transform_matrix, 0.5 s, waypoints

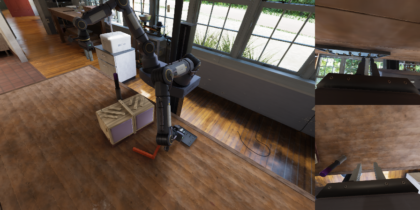R 452 -400 291, 0 0 -100, 0 -100 0, 36. L 346 363 25, -86 -6 -50, 7 -100 0, 13. Base. Camera 900 605 725, -59 -47 -65, -65 76 5
right matrix: 1.000 0.003 -0.002 0.452 0.003 -1.000 0.003 -0.400 -0.002 -0.003 -1.000 0.291; gripper: 0.036
left matrix: 0.502 0.074 -0.862 0.346 0.038 -0.997 -0.064 0.363 -0.864 0.000 -0.503 0.025; gripper: 0.013
base: 0.000 0.000 0.000

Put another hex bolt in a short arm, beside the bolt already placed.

right matrix: 1.000 0.003 -0.002 0.452 0.003 -1.000 0.003 -0.399 -0.002 -0.003 -1.000 0.291
left matrix: 0.505 0.060 -0.861 0.339 0.032 -0.998 -0.050 0.363 -0.863 -0.002 -0.506 0.017
